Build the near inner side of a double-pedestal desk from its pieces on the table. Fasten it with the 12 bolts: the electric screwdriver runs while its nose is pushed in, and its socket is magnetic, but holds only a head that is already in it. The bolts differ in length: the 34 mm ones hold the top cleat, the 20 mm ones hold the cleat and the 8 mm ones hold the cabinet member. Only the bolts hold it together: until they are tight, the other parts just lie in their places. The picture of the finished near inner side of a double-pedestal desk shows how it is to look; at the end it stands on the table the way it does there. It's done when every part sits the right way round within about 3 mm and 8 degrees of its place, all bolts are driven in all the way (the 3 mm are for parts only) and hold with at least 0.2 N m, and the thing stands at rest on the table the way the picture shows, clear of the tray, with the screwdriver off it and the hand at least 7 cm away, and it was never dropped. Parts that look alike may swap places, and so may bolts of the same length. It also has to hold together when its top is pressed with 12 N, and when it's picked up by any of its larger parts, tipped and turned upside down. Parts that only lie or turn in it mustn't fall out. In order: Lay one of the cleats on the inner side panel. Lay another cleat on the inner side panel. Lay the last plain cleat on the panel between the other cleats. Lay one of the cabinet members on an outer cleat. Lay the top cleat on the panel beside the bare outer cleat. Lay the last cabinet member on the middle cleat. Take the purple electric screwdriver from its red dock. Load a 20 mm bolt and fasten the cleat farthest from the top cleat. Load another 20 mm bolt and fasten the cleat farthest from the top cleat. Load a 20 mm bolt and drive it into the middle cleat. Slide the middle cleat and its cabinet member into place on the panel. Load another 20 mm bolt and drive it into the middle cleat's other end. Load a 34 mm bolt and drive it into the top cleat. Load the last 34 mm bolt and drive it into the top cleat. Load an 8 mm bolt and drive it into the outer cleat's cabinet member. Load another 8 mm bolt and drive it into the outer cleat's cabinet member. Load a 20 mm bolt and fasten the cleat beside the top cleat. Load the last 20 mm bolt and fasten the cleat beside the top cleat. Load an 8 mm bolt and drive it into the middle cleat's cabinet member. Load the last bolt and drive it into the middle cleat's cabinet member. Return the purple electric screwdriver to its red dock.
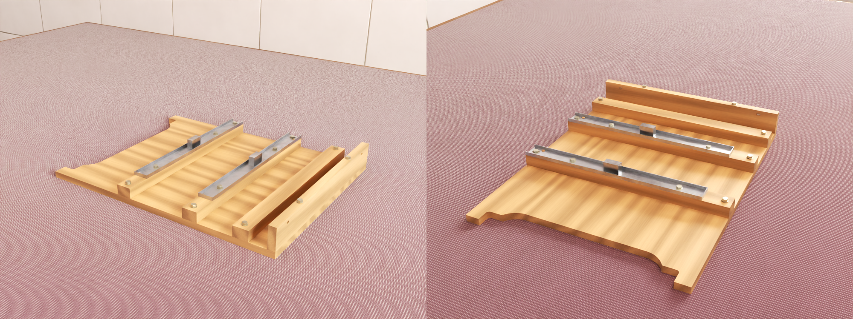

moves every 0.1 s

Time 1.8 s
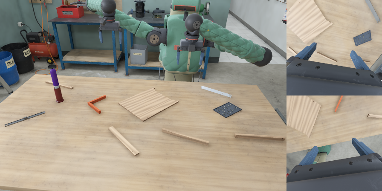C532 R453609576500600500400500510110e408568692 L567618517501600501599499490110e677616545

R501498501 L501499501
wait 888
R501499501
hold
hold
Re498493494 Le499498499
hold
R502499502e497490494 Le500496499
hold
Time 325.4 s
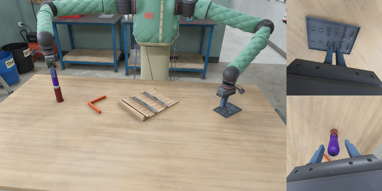C532 R369647538498600499459500591066e334572658 L626687517500600500414500450011e705592609

R501506500
hold
hold
hold
hold
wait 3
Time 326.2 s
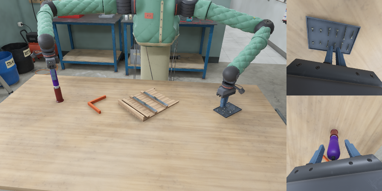C532 R369649537498600499459500591066e334571658 L627687517500600500414499450011e705592609

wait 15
R500500501
R501502501
R501505501
R502508500
R502509500501500501500
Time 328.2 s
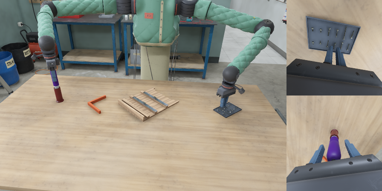C532 R369652537498600499459500591066e334572657 L627687517500600500414499450011e705592609

R502508501
R501504501
hold
hold
R501498501500499500460
R501498501500499500460
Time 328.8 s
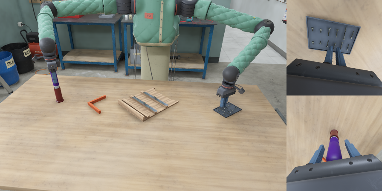C532 R369654537497600500459499591058e335572656 L627687517500600500414499450011e705592609

R501499501500500500460
R500499501500500500463
hold
hold
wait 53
L500500500
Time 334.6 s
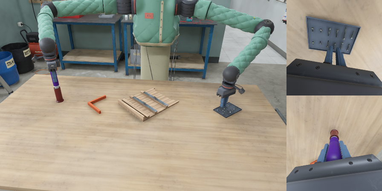C532 R369654537498600500458499591034e335572656 L627687517499600500414499450011e705592609

L500502500
L500505500500501499500
L501506501
L501504501
L501502501
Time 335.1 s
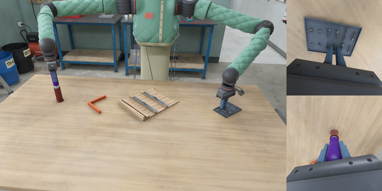C532 R369654537498600500458499591034e335572656 L627690516500600500413500450011e704593609

hold
hold
L500499501500500500496
hold
hold
hold
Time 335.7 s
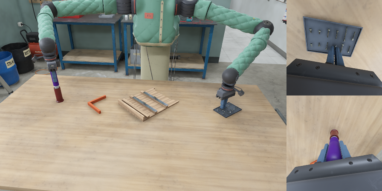C532 R369654537498600500458499591034e335572656 L627690516500600500413500451004e704593609

hold
hold
L501498500
L501498499
L501499499
hold
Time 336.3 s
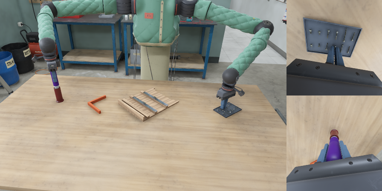C532 R369654537498600500458499591034e335572656 L627690516500600500413500450004e704593608

hold
hold
L500499501500500500495
hold
hold
L501499501
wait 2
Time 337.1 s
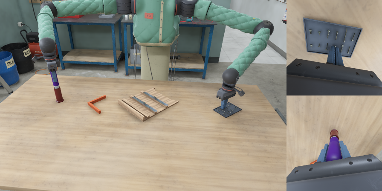C532 R369654537498600500458499591034e335572656 L627690516500600500413500450002e704593608

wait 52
R500498501
R500497501 L500496501
R500494501 L499493501
R500488501 L497487500498503502500
R500481501 L493480500496507504500
R501472502 L486473499492513506500
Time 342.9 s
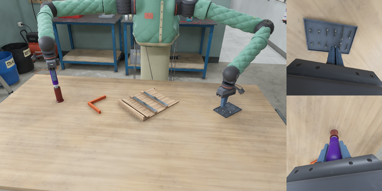C532 R369651537497600500458499591034e335572656 L625685516498600497411497455002e705592610

R501466502 L478469498489518507500
R501459501 L469469496485523509500
R502456500 L461472495482527510500
R504454499e501490493 L454478494478530509500
R507456499500500499500 L451484495476529508500
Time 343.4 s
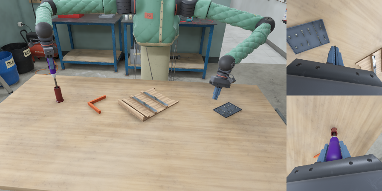C532 R370631537497600500458499591034e334568658 L608671513477594475403477499002e708589614

R516462497501500499500 L446488495474529507500
R526472495502500499500 L445491496472527505500
R537482491502500498500 L444491496471526504500
R547489489502500497500 L445489497471524503500e489516485
R553495488503500497500e511497461 L455489498474520502500
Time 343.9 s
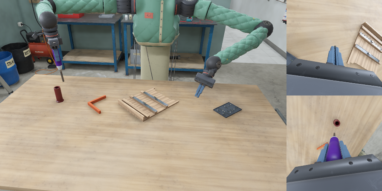C532 R384619533501600503458498591034e336566649 L580666511452573451418483555002e705595611

R558497488503500497500 L461489499477516501500
R557497488503500497500 L474492500484511500500
R558498489503500496500e517501455 L483494501489507500500
R558497488503500496500 L493495500494503501500e496509495
R558498487503500497500e522500453 L498497501
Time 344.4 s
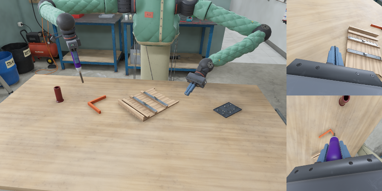C532 R414619526507599509458495591034e343565629 L566662510442558443430500571002e702600608

R557500487503500497500
R556495487503500496500
R556499489503500496500e527503456
R556497489503500497500 Le497505496
R556498488503500497500e531502456
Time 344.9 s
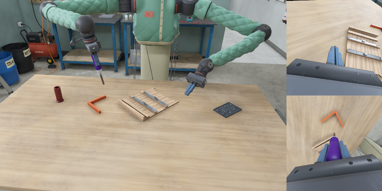C532 R444619519513598514458492590034e355565608 L567662510442558443430500571002e702599608

R556499488503500496500
R556495487503500496500
R556500490503500497500e536506459
R556498488503500497500
R555497488503500496500
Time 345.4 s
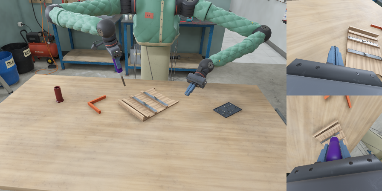C532 R474620512518596521457489590034e372567588 L567663510442558443430500571002e702601609

R555498487503500496500e541506464
R555500488503500496500 Le496502494
R556498488503500496500e546506465
R556501489503500496500
R556495487503500496500
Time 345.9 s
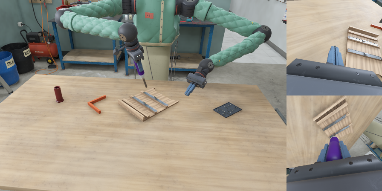C532 R503619505524593526456486589034e392569572 L567662510442558443430500571002e702600609

R556499488503500497500
R555499488503500497500e552507473
R555499488503501496500 Le497502494
R553499489502501496500e551508478
R551501490502500497500
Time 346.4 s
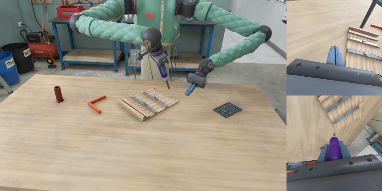C532 R533621498530590532456483588034e416573559 L567663510442558443430500571002e702601608

R545497491502500497500
R538502494502500497500
R525503497
R515503500501500499500
R506502501
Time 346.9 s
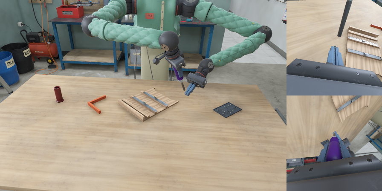C532 R550622495532588534455482588034e432575554 L567662510442558443430500571002e702600608

R502502502
hold
R499499502500500499500
R499497501
hold
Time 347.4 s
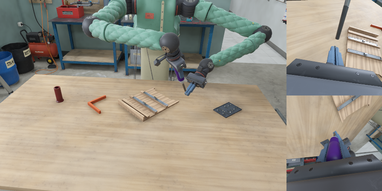C532 R552623495533588535455482588034e433576554 L567662510442558443430500571002e702600608

hold
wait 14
R499498502
R500500502
R500502503
R501505504
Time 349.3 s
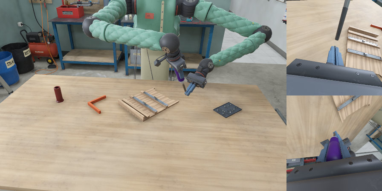C532 R552624495533588535455482588034e433576554 L567662510442558443430500571002e702600608

R502507505
R502507505
R502504504
R501503503
R501503503
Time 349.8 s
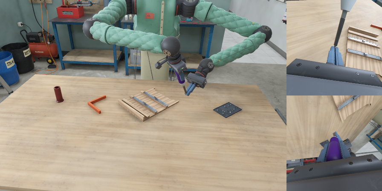C532 R553628497533588535455482588034e433578554 L567662510442558443430500571002e702600608

R500503503
R501503503
R501503503
R501502503
R501501503
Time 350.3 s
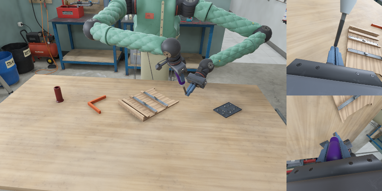C532 R554630497533588535455482587034e433579554 L567663510442558443430500571002e702600608

hold
R500499502
R499498502
R499497502 L498495500
R499497501
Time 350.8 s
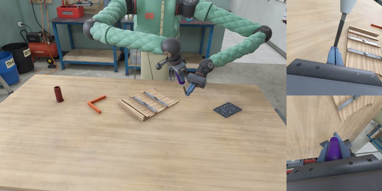C532 R554629497533588535455482588034e433579554 L567663510442558443430500571001e702600608

hold
hold
hold
hold
hold
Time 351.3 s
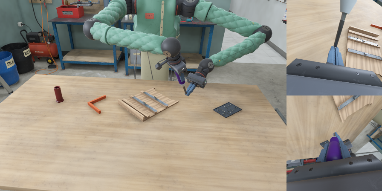C532 R554629497533588535455482587034e433579554 L567663510442558443430500571002e702600608

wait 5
R500500503
R500501503
R501502503
R501503503
hold
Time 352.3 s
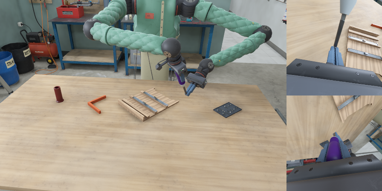C532 R554630497533588535455482587034e433579554 L567663510442558443430500571002e702600608

hold
R500501503
R500500503
R500499502
R499497501
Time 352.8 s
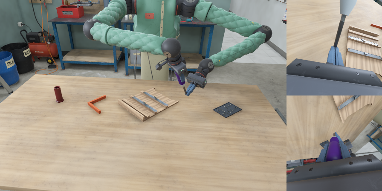C532 R554630497533588535455482587034e433579554 L567663510442558443430500571001e702600608

R499496501
R498496501
hold
hold
hold
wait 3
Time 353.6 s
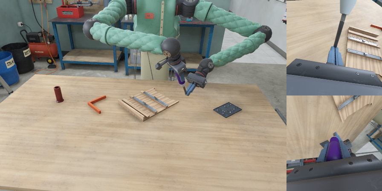C532 R554629497533588535455482588034e433579554 L567662510442558443430500571001e702600608

hold
hold
hold
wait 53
L499499501500500500514
L499499501500500500510
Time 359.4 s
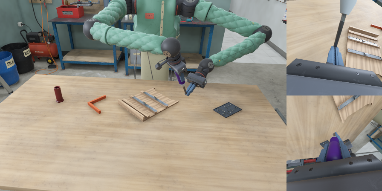C532 R554629497533588535455482588034e433579554 L567662510442558443430500571013e702600608

hold
R499497501
hold
L499498502
L500498503
L502495505
R498497501 L506492507
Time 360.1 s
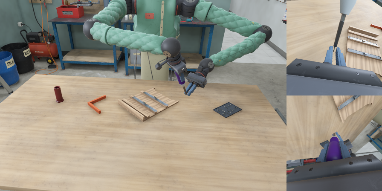C532 R554629497533588535455482588034e433579554 L567662510442558443430500571011e702600609

R497496502499500501500 L513491509502498500500
R495497505498500502500 L520493510507496500500
R491499511495500505500 L530497509514491500500
R486503518491500508500e492486501 L538502505520486500500
R481505525487500513500 L547509499526480500500
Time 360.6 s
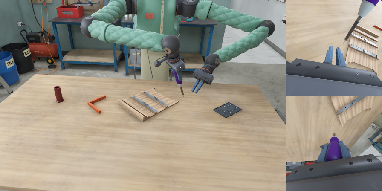C532 R550630501527592528456486589034e429575555 L580660514448568448422487561011e708591615

R478508531484500516500 L554514495530475499500
R477512532484500516500 L557516493532471498500
R479513529486500514500 L558514492532469496500
R483513522489500511500 L558515492530467493500
R489511515493500507500 L556518494527466491500
